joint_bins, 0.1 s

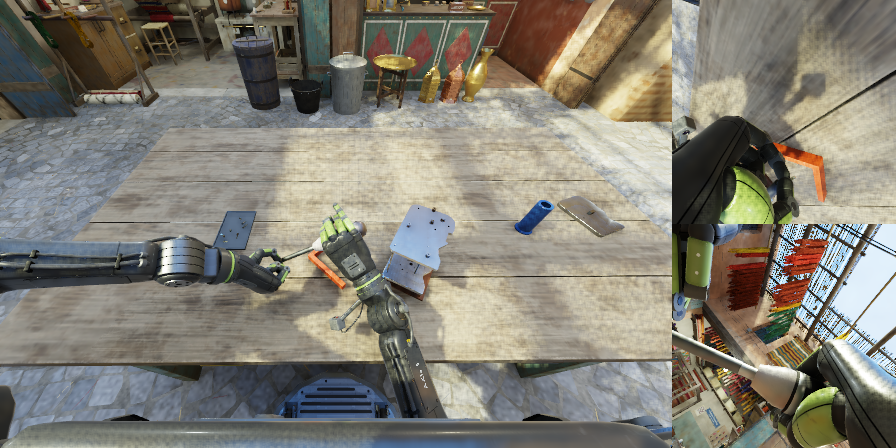R joints -14 -5 -20 115 -66 21 31, 440 19 164, 95 28 -14, -2 50 87, 0, tips 15 41 122, 21 47 124, 5 48 122, -12 47 122, -27 88 110. L joints 95 63 -126 132 53 -23 -99, 398 127 89, 81 -46 -36, 56 42 71, 0, tips 19 -40 106, 20 -52 108, 6 -45 63, -11 -43 56, -22 -41 51. Torso joints 371. Base. Head 0 50. Camera 98 2 575, 64 0 -77, 0 -100 0

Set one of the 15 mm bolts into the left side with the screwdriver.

128 128 128 128 128 128 128 0 128 128 128 128 128 128 128 128 128 128 128 128 128 128 128 128 128 128 128 128 128 128 0 128 128 128 128 128 128 128 128 128 128 128 128 128 128 128 128 128 128 128 128 128
